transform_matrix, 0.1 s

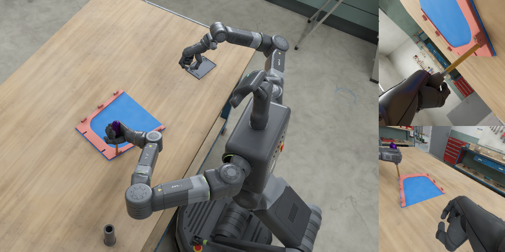R 452 -274 193, -13 32 -94, 93 36 0, 0, tips 17 36 106, 19 58 108, 6 43 74, -10 40 66, -21 39 60. L 598 227 158, 72 69 -10, -67 72 17, 0, tips 36 -63 103, 20 -36 70, 5 -35 71, -9 -30 66, -21 -29 65. Base. Camera 1 1030 1631, 17 -57 -80, -89 -44 12
right matrix: -0.334 0.934 -0.127 0.452 0.877 0.357 0.322 -0.274 0.346 -0.004 -0.938 0.193; gripper: 0.000; thumb: 0.017 0.036 0.106; index: 0.019 0.058 0.108; middle: 0.006 0.043 0.074; ring: -0.010 0.040 0.066; little: -0.021 0.039 0.060
left matrix: -0.189 -0.672 0.716 0.598 0.048 0.722 0.690 0.227 -0.981 0.165 -0.104 0.158; gripper: 0.000; thumb: 0.036 -0.063 0.103; index: 0.020 -0.036 0.070; middle: 0.005 -0.035 0.071; ring: -0.009 -0.030 0.066; little: -0.021 -0.029 0.065
base: 0.000 0.000 0.000

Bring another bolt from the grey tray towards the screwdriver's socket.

right matrix: -0.334 0.934 -0.127 0.452 0.877 0.357 0.322 -0.274 0.346 -0.003 -0.938 0.193; index: 0.018 0.058 0.108
left matrix: -0.175 -0.673 0.718 0.597 0.061 0.721 0.690 0.227 -0.983 0.165 -0.085 0.150; thumb: 0.034 -0.065 0.102; index: 0.021 -0.044 0.057; middle: 0.006 -0.044 0.054; ring: -0.011 -0.043 0.052; little: -0.021 -0.039 0.048
